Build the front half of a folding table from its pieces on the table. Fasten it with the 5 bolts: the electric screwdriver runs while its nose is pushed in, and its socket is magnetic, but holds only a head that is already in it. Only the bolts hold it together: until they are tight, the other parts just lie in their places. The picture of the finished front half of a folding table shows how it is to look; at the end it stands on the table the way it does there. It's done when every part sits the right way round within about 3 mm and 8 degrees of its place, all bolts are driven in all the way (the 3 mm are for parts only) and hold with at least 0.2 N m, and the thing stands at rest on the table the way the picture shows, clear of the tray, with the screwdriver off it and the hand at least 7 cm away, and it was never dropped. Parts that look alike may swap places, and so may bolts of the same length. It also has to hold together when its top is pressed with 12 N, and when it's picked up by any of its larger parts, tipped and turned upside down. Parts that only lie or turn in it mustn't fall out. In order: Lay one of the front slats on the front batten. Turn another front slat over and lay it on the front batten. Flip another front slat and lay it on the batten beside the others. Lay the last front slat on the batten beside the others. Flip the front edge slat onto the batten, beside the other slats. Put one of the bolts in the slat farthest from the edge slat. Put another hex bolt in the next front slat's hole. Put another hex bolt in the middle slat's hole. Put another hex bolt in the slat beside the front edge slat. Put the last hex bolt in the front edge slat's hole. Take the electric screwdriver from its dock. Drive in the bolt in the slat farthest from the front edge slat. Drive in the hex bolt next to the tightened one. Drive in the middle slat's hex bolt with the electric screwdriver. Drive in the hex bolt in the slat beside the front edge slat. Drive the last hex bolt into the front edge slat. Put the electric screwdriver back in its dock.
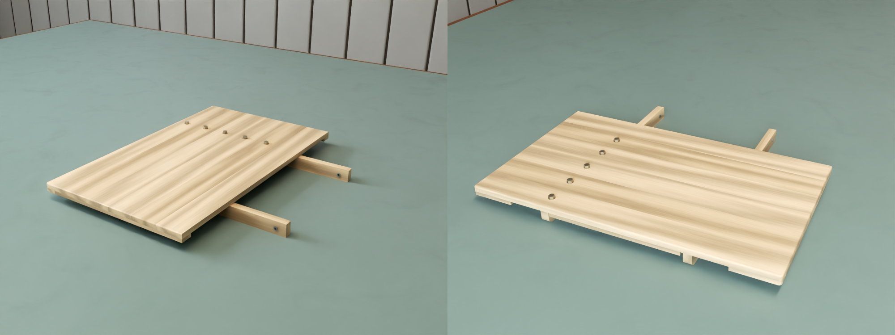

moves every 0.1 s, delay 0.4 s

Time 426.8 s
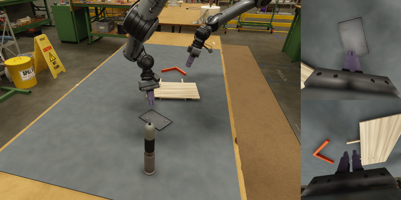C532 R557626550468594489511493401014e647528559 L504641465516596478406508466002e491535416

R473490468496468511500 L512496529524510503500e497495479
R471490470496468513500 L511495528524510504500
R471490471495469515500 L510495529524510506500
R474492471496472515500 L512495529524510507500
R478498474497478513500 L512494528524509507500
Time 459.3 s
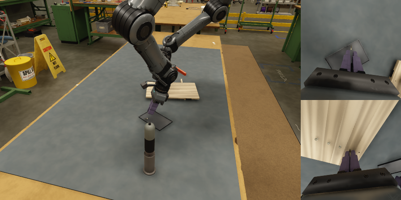C532 R511648505490599490552497415006e583541530 L501644448465594495486500599009e488530396

R502500500491500515500
R502500501491500515500
R502499501491500514500
R502499501494500509500
R501500501
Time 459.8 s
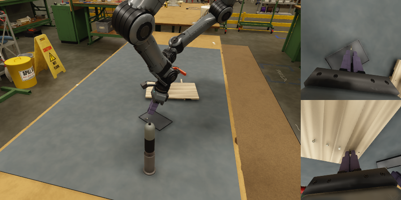C532 R511648506471593479553497415006e595543536 L501644448465594495486500599009e488530396

hold
hold
hold
hold
hold
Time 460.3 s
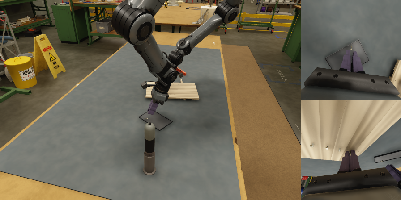C532 R512648506459586471553497415006e601544538 L501644448465594495486500599009e488530396

hold
hold
hold
hold
hold
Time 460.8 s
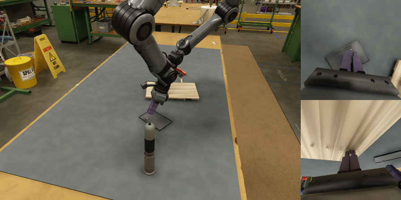C532 R512648506459587471553497415006e601544538 L501644448465594495486500599009e488530396

hold
hold
hold
hold
hold
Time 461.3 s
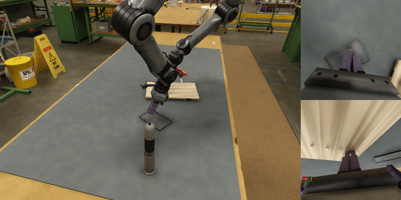C532 R512648506459587471553497415006e601544538 L501644448465594495486500599009e488530396

hold
hold
hold
hold
hold
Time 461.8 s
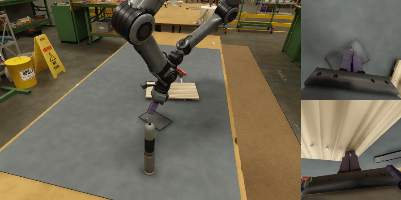C532 R512648506459587471553497415006e601544538 L501644448465594495486500599009e488530396

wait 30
L499501500
R500501500 L497503500499500500500
L493506500497499499500
L487509499494498499500
R500501499 L484510499493498499500
L486510499494498499500
R500501500 L489509499496498499500
L494506499498499500500
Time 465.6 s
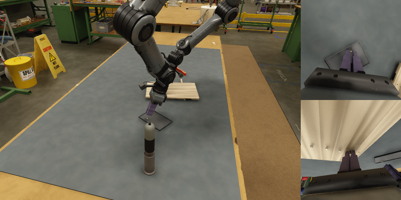C532 R512648506459587471553497415006e601544538 L497647448466593490485505599009e490531397

R500501501 L498504500499500500500
R501502500 L499505500499500500500
L500505500
L500504499
R500503499 L501503499
